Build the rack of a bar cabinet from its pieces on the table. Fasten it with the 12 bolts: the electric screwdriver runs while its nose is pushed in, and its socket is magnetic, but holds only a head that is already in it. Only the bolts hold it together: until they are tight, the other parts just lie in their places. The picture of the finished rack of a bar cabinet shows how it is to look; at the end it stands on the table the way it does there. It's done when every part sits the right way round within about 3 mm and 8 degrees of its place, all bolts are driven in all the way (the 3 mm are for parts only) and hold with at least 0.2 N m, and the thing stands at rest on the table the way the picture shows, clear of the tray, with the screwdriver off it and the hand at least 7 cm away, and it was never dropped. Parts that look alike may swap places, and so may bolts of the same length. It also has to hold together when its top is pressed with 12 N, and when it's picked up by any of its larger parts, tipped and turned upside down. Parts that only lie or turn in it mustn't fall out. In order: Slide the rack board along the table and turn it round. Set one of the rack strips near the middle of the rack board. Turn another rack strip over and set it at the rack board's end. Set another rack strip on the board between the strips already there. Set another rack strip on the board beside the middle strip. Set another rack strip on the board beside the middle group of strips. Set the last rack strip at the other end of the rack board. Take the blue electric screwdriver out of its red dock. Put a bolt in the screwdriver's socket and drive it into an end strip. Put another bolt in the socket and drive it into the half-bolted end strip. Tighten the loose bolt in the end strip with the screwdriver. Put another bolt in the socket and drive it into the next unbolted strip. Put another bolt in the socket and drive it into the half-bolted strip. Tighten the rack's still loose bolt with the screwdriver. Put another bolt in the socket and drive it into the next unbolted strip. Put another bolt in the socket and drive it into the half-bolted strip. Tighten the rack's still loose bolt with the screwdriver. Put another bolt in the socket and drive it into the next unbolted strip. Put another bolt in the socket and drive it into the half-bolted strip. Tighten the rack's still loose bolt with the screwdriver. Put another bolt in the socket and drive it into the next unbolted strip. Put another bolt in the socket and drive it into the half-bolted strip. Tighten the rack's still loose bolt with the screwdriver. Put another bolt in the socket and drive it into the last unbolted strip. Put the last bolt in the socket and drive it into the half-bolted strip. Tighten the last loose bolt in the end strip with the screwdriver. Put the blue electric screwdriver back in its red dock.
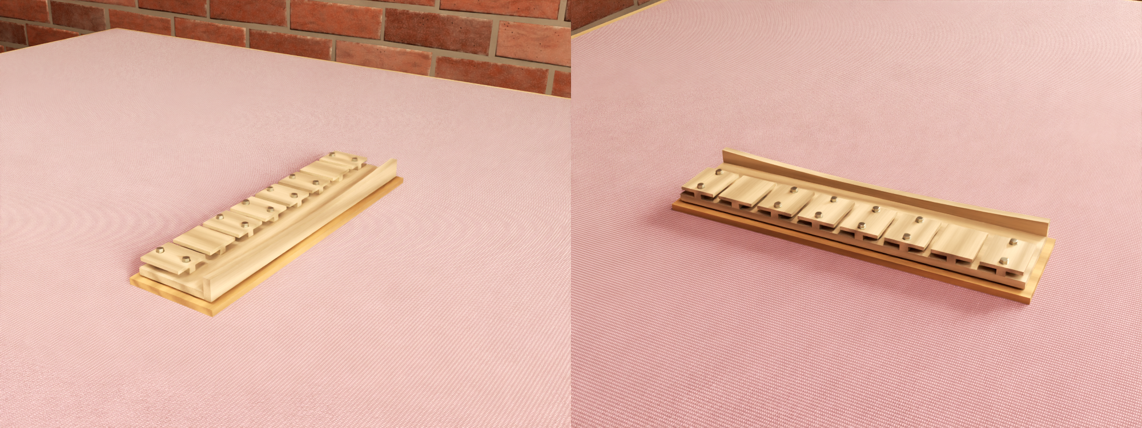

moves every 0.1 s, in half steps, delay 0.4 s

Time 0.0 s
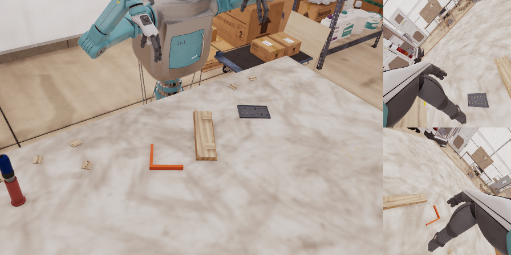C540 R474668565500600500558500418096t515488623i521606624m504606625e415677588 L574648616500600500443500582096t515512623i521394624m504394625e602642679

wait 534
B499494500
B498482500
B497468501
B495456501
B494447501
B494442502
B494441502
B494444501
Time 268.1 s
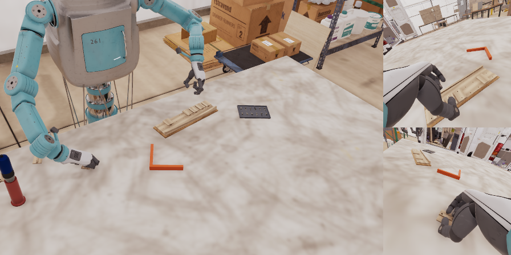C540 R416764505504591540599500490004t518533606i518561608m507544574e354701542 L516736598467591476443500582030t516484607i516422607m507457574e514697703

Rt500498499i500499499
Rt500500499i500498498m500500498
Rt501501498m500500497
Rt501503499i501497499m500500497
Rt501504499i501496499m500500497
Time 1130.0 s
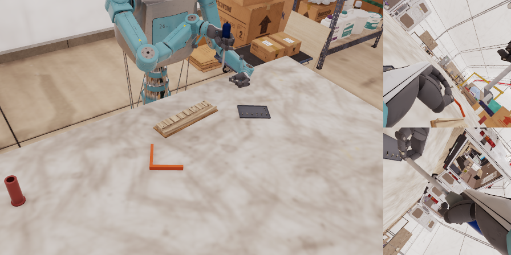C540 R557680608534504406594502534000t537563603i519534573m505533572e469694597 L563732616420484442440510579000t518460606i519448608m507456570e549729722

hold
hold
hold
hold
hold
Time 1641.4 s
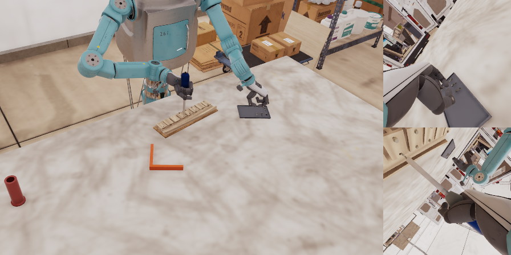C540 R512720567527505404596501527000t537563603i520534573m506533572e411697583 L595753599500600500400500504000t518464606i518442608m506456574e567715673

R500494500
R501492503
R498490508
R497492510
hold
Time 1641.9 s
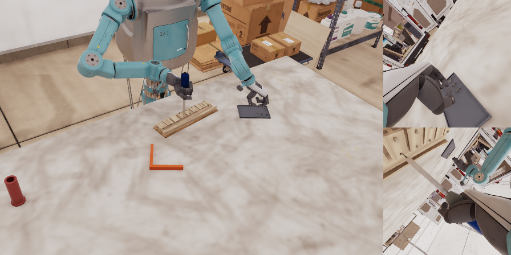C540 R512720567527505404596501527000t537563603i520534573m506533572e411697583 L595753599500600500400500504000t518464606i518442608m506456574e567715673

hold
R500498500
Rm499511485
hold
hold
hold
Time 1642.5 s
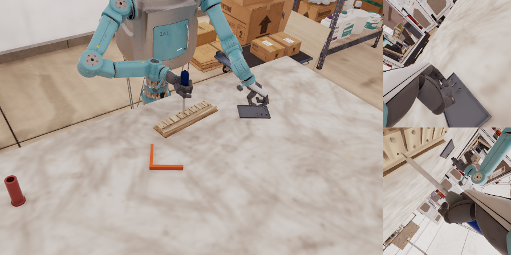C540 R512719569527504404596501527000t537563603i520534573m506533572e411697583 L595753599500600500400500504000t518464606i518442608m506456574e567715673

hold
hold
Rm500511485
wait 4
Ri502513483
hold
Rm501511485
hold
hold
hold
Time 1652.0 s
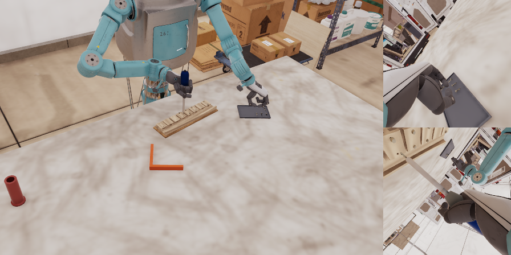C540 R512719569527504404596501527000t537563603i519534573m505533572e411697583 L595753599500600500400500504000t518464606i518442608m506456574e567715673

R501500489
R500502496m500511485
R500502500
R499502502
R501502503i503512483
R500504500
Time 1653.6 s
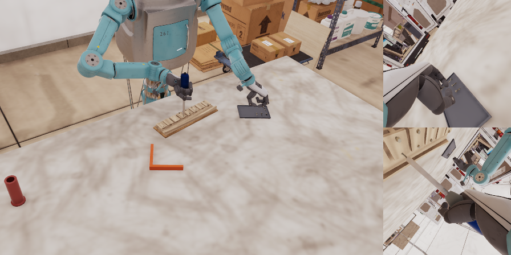C540 R512721567527504404596501527000t537563603i520534573m506533572e411697583 L595753599500600500400500504000t518464606i518442608m506456574e567715673

hold
Ri502512483
hold
Rm499511485
hold
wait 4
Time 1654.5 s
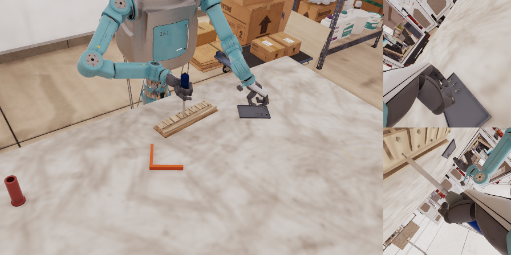C540 R512721567527504404596501527000t537563603i519534573m505533572e411696583 L595753599500600500400500504000t518464606i518442608m506456574e566715673

hold
Rm500511486
hold
hold
hold
Rm501511486
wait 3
Ri502513484
hold
hold
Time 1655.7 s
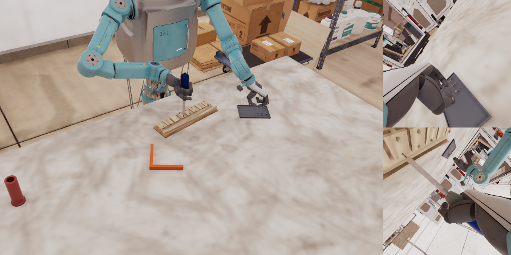C540 R512721567527504404596501527000t537563603i519534573m506533572e411696583 L595753599500600500400500504000t518464606i518442608m506456574e566715673

Rm500511485
hold
hold
hold
hold
hold
hold
Ri503512483m499511485
hold
hold
Rm500511485
hold
hold
hold
hold
hold
Ri502512483
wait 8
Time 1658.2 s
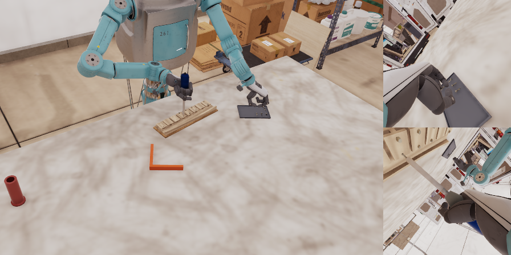C540 R512721567527504404596501527000t537563603i519534573m506533572e411696583 L595753599500600500400500504000t518464606i518442608m506456574e566715673

hold
Rm501511485
hold
hold
hold
hold
Rm500511485
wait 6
Rm499511485
hold
hold
hold
hold
Ri503512482
hold
hold
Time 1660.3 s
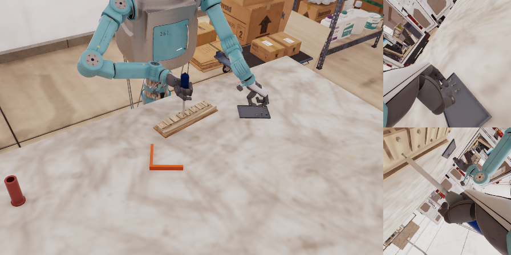C540 R512721567527504404596501527000t537563603i520534573m505533572e411696583 L595753599500600500400500504000t518464606i518442608m506456574e566715673

Rm500511485
hold
hold
Rm501511485
hold
hold
Ri502512483
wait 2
Rm500511485
hold
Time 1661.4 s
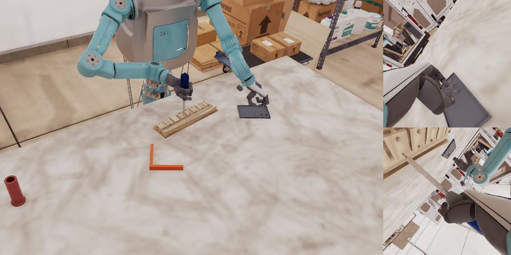C540 R512721567527504404596501527000t537563603i520534573m506533572e411696583 L595753599500600500400500504000t518464606i518442608m506456574e566715673

hold
hold
Rm499511485
hold
hold
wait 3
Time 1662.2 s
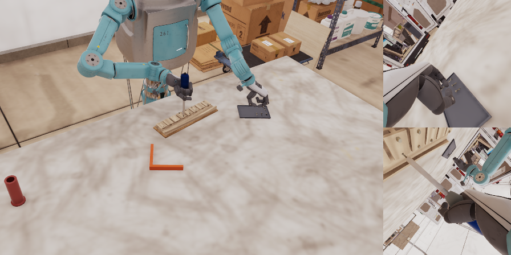C540 R512721567527504404596501527000t537563603i519534573m506533572e411696583 L595753599500600500400500504000t518464606i518442608m506456574e566715673

R502500501m500511485
hold
R501500503
R501500503
R503502504
hold
R502500501m501511485
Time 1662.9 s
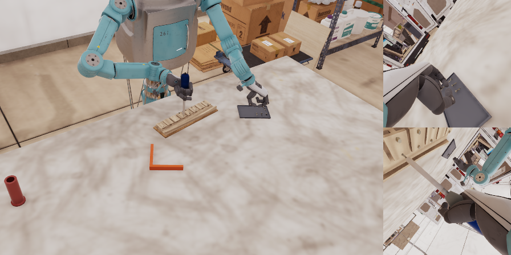C540 R512721567527504404596501527000t537563603i519534573m505533572e411697583 L595753599500600500400500504000t518464606i518442608m506456574e566715673

R502500501
R503500502
hold
R501502503
Rm500511485
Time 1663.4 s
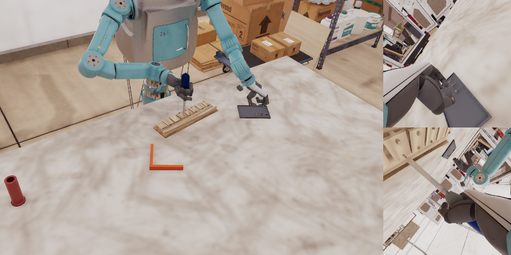C540 R513722568527504404596501527000t537563603i519534573m505533572e412697583 L595753599500600500400500504000t518464606i518442608m506456574e566715673

hold
R500502500
hold
R500504500
hold
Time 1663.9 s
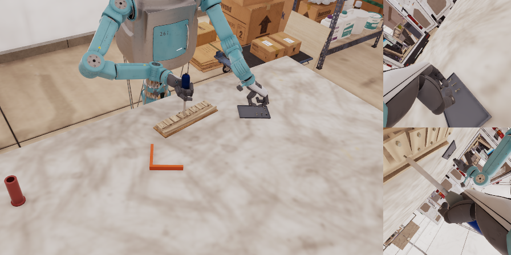C540 R513722568527504404596501527000t537563603i519534573m506533572e412698583 L595753599500600500400500504000t518464606i518442608m506456574e566715673

R500506500
R500506500m500511485
R500508500
R500508500
R500508500
hold
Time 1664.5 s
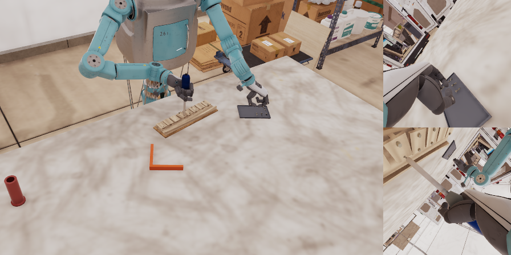C540 R513723568527505404596501527000t537563603i519534573m506533572e412698583 L595753599500600500400500504000t518464606i518442608m506456574e566715673

R499508502
R499508502
hold
hold
hold
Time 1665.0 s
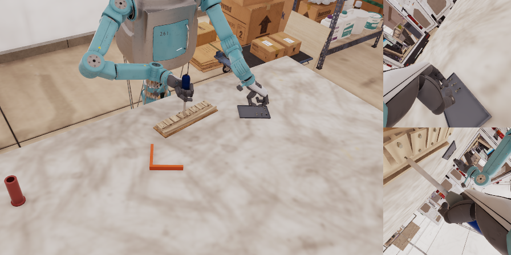C540 R513723568527505404596501527000t537563603i519534573m505533572e412698583 L595753599500600500400500504000t518464606i518442608m506456574e566715673

hold
hold
hold
hold
hold
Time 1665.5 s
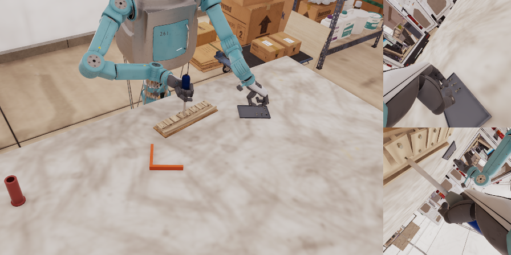C540 R513723568527505404596501527000t537563603i519534573m505533572e412698583 L595753599500600500400500504000t518464606i518442608m506456574e566715673

hold
hold
R499504502
R499502502i503513484
hold
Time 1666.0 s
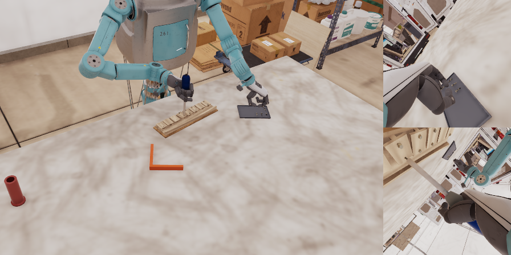C540 R513723568527505404596501527000t537563603i519534573m505533572e412698583 L595753599500600500400500504000t518464606i518442608m506456574e566715673

R500502500
hold
hold
R499504502
hold
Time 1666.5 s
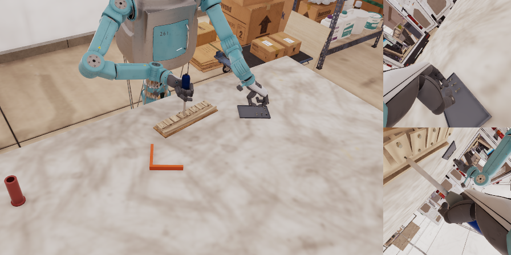C540 R513723568527505404596501527000t537563603i520534573m505533572e412698583 L595753599500600500400500504000t518464606i518442608m506456574e566715673

Ri503512483
hold
hold
hold
R500502500
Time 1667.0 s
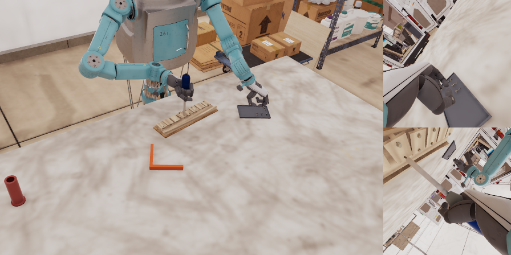C540 R513723568527505404596501527000t537563603i520534573m505533572e412698583 L595753599500600500400500504000t518464606i518442608m506456574e566715673

R499500502
R499498502
R499496502
hold
R502496501
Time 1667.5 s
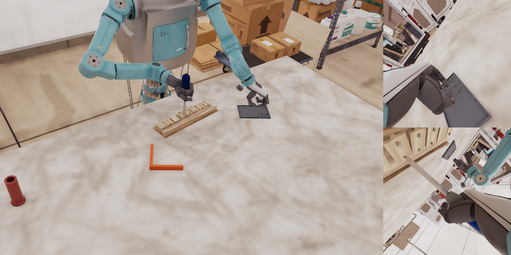C540 R513722568527505404596501527000t537563603i520534573m505533572e412698583 L595753599500600500400500504000t518464606i518442608m506456574e566715673

hold
hold
R500498500i502512483
hold
hold
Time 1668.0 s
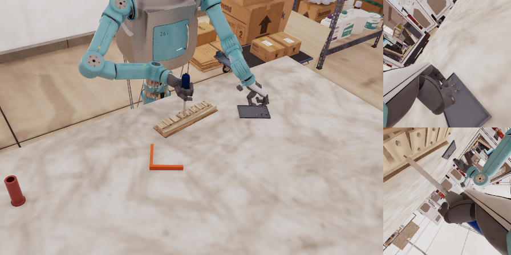C540 R513722568527504404596501527000t537563603i520534573m506533572e412698583 L595753599500600500400500504000t518464606i518442608m506456574e566715673

hold
hold
hold
hold
hold
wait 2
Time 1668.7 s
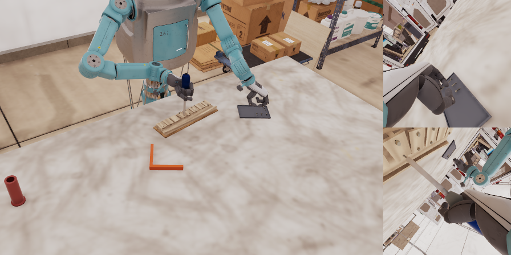C540 R513722568527504404596501527000t537563603i519534573m506533572e412698583 L595753599500600500400500504000t518464606i518442608m506456574e566715673

hold
hold
hold
hold
hold
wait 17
